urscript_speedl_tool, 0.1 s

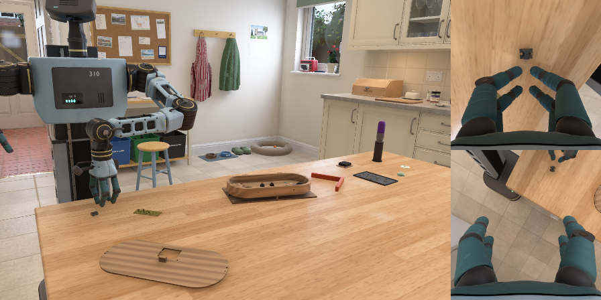R -598 228 857, 17 94 30, 87 0 -49, 112, tips 19 -66 131, 19 66 131, -19 66 131, -19 -66 131. L -364 428 1018, 0 100 0, -71 0 70, 11, tips 19 14 131, 19 -14 130, -19 -13 131, -19 13 131. Base. Camera 1228, 1 25 97, 100 -2 0

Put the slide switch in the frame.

speedl(in_tool([0.000, 0.000, 0.000, 0.00, 0.00, 0.00]), a=5) # right
rq_move(0) # right
set_thumb([0.000, 0.000, 0.000]) # right
set_index([0.000, 0.000, 0.000]) # right
set_middle([0.000, 0.000, 0.000]) # right
set_ring([0.000, 0.000, 0.000]) # right
speedl(in_tool([0.055, -0.004, 0.005, -0.03, -0.11, -0.02]), a=5) # left
rq_move(255) # left
set_thumb([0.000, -0.077, -0.054]) # left
set_index([0.000, 0.103, -0.104]) # left
set_middle([0.000, 0.103, -0.105]) # left
set_ring([0.000, -0.105, -0.104]) # left
set_base([0.000, 0.000, 0.00])
